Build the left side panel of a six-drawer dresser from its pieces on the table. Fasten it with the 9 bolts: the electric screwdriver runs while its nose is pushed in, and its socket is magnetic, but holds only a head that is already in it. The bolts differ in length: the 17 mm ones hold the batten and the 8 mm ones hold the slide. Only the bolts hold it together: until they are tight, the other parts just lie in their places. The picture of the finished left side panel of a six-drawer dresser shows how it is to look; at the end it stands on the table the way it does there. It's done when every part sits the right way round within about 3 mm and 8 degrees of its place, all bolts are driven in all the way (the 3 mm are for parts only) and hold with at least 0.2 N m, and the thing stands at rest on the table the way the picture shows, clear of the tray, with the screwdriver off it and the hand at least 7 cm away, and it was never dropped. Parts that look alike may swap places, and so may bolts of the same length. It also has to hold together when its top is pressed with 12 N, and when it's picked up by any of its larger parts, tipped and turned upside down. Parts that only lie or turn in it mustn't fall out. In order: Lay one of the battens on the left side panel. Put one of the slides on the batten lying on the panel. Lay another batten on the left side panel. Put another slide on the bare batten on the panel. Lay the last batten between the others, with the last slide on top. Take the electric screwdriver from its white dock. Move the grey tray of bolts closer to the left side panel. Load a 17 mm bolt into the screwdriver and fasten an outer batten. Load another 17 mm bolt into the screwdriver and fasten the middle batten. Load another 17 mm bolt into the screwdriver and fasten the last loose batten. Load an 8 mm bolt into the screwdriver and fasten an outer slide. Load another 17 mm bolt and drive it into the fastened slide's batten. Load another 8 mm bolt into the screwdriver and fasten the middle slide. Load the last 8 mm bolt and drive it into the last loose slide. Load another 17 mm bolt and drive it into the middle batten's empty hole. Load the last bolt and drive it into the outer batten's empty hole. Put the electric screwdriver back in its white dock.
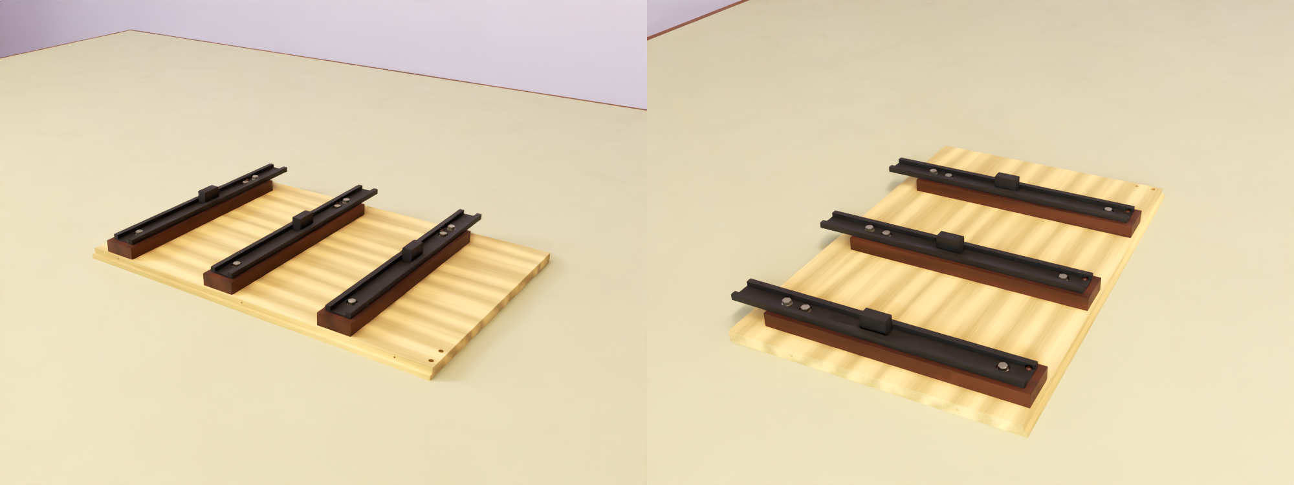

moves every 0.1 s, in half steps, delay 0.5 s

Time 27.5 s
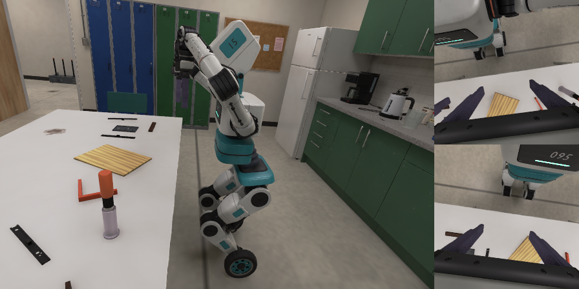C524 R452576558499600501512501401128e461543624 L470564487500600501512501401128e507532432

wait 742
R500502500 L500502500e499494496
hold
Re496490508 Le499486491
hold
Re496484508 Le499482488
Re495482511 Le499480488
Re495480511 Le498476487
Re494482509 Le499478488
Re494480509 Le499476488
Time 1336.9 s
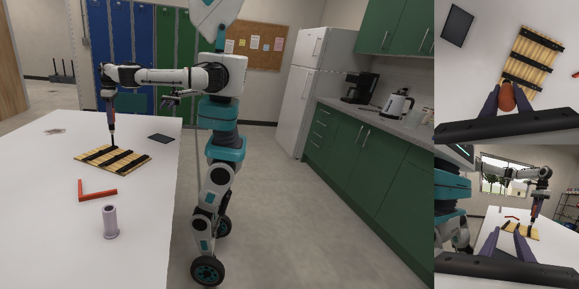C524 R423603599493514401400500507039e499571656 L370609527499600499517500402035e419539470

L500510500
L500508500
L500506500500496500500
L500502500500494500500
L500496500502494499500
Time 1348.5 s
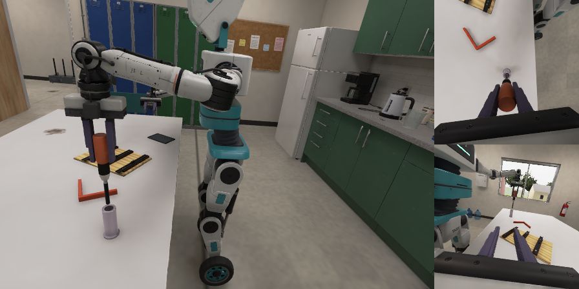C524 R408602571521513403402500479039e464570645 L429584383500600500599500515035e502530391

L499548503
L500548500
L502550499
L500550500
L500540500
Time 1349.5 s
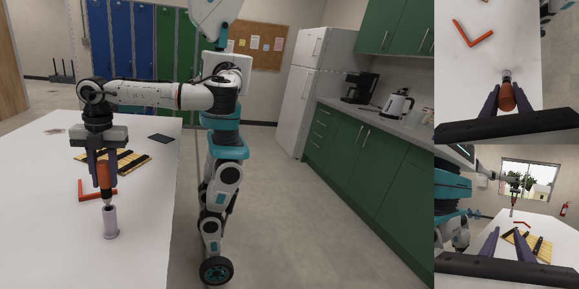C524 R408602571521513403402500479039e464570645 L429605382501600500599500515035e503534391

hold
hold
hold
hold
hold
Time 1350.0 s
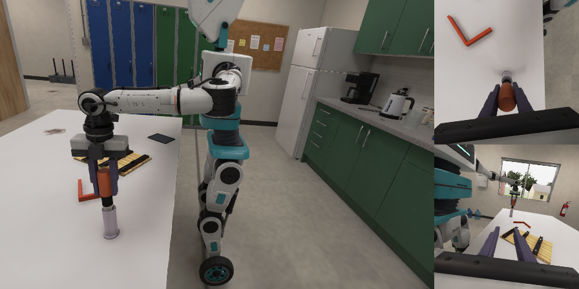C524 R408602571521513403402500479039e464570645 L429611382501600500599499515035e503535391

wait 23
L499498498498500501535
L499500498
hold
hold
hold
hold
hold
L501498502
L500492500
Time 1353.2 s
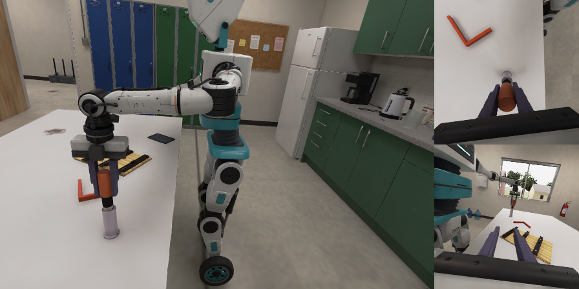C524 R408602571521513403402500479039e464570645 L429611382500600500599500515043e503535391

L500476500
L500456500
L500438500
L500426500
L502422499
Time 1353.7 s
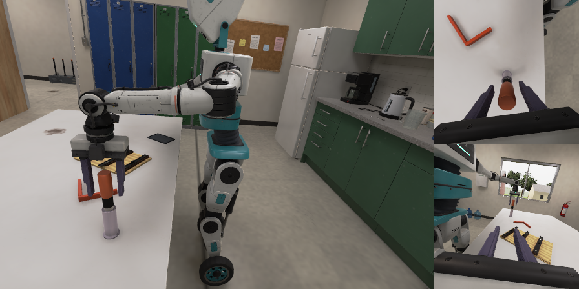C524 R408602571521513403402500479039e464570645 L429610382500600500599500515070e503535391

L501422497
L499434498
L498456501
L498476501
hold
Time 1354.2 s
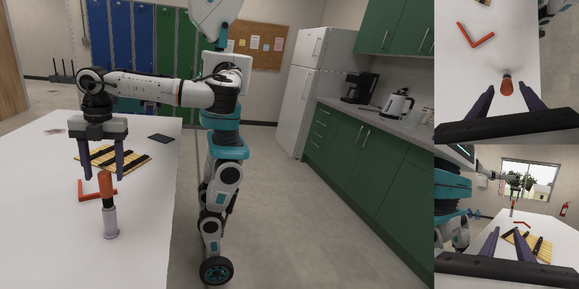C524 R408602571521513403402500479039e464570645 L429595382500600499599500515070e504533391

hold
hold
hold
hold
hold
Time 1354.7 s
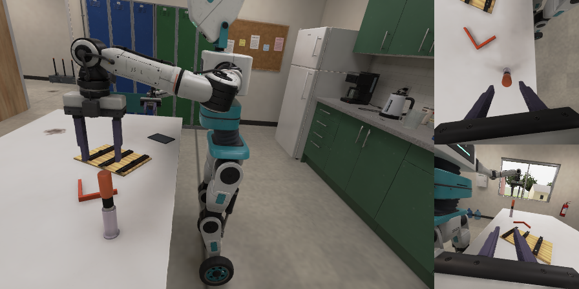C524 R408602571521513403402500479039e464570645 L429582382500600500599500515070e502531391

hold
hold
hold
hold
hold
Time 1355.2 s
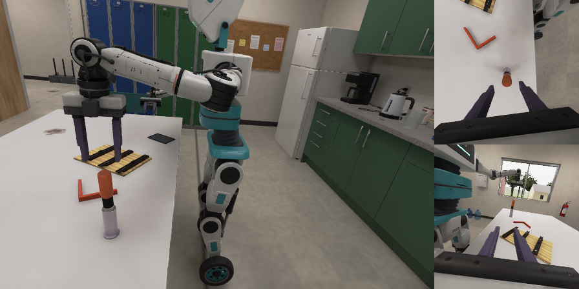C524 R408602571521513403402500479039e464570645 L429582382500600500599500515070e502531391

hold
hold
hold
hold
hold
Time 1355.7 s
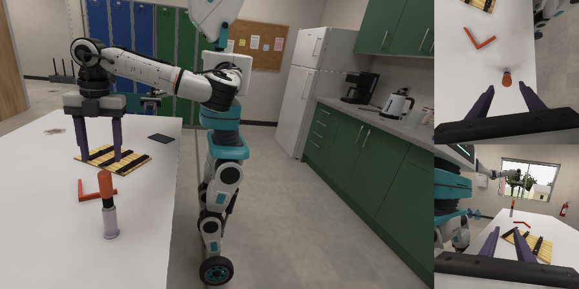C524 R408602571521513403402500479039e464570645 L429583382500600500599500515070e502531391

done
